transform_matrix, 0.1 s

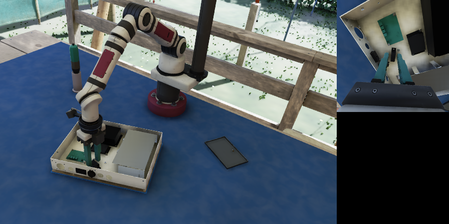R 465 12 37, 0 0 -100, -100 10 0, 25. Camera 969 546 768, -71 -39 -58, -54 84 9
matrix: -0.100 -0.995 0.000 0.465 -0.995 0.100 0.000 0.012 0.000 0.000 -1.000 0.037; gripper: 0.025

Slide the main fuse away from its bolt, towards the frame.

matrix: -0.107 -0.994 0.000 0.464 -0.994 0.107 0.000 0.012 0.000 0.000 -1.000 0.035
